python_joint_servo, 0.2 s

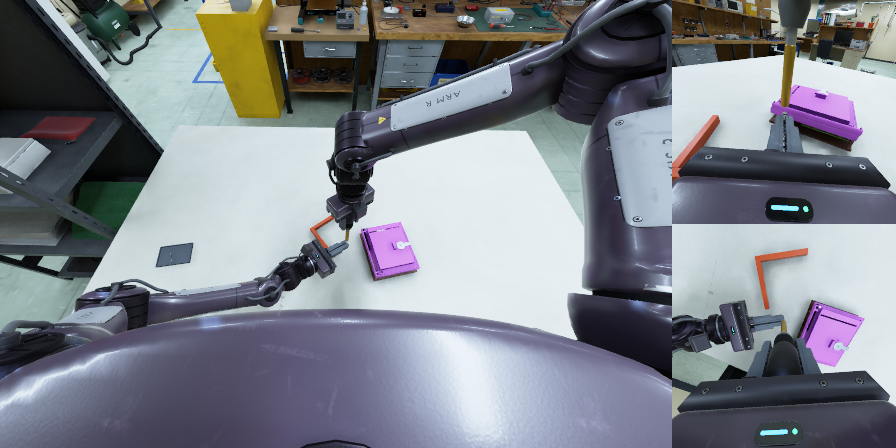R joints 110 11 -125 102 -56 14 -36, 436 -35 223, -1 -1 -100, 57 -82 0, 34. L joints 25 37 -90 86 26 13 -139, 429 -25 80, 56 -80 -20, -82 -57 0, 2. Torso joints 824. Base. Head 0 60. Camera 123 1 758, 50 0 -87, 0 -100 0
right.servo_j([1.925, 0.195, -2.183, 1.778, -0.985, 0.247, -0.632])
right.gripper.move(0.034)
left.servo_j([0.432, 0.651, -1.574, 1.495, 0.456, 0.222, -2.431])
left.gripper.move(0.002)
torso.move(0.824)
base.move(0.000, 0.000, 0.000)
head.move(0.000, 1.048)

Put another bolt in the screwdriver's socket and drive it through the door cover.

right.gripper.move(0.000)
left.servo_j([0.432, 0.652, -1.574, 1.496, 0.455, 0.222, -2.430])
left.gripper.move(0.000)
head.move(0.000, 1.049)
